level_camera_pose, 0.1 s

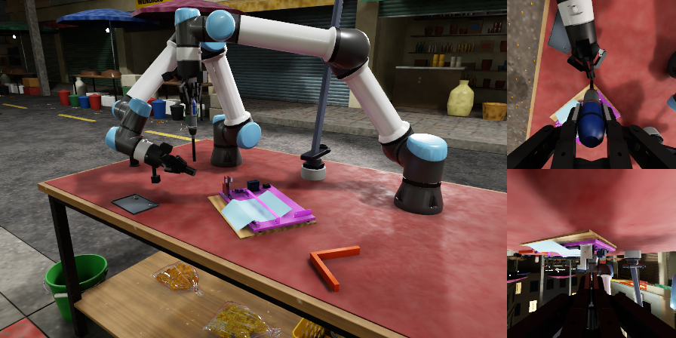R -225 381 1152, 92 39 -9, 10 0 100, 2. L -204 164 1150, -1 100 0, 29 0 96, 29. Camera 482, 0 31 95, 100 0 0
R444595538592539491510500600002 L449541538499600500529500596029

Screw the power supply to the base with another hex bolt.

R444595538592539491510500600001 L450542538499600500528500596000
